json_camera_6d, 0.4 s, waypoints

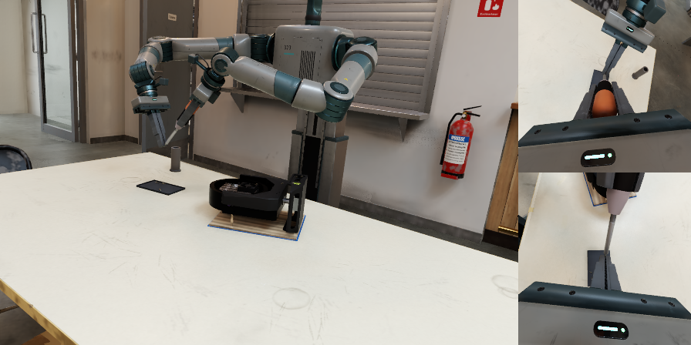R -338 -102 1457, 29 96 -3, -60 15 -79, 2. L -248 -175 1373, -58 59 57, 20 -57 80, 35. Base. Camera 475, 8 -96 -26
{"right": {"position": [-0.338, -0.102, 1.457], "rotation": [0.747, -0.247, -0.617, -0.598, 0.155, -0.786], "gripper": 0.002}, "left": {"position": [-0.248, -0.175, 1.373], "rotation": [-0.791, -0.574, -0.212, 0.202, -0.572, 0.795], "gripper": 0.035}, "base": [0.000, 0.000, 0.000]}

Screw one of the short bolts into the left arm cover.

{"right": {"position": [-0.338, -0.103, 1.456], "rotation": [0.747, -0.248, -0.617, -0.598, 0.154, -0.786], "gripper": 0.000}, "left": {"position": [-0.248, -0.175, 1.373], "rotation": [-0.667, -0.739, 0.096, 0.477, -0.325, 0.817], "gripper": 0.025}, "base": [0.000, 0.000, 0.001]}
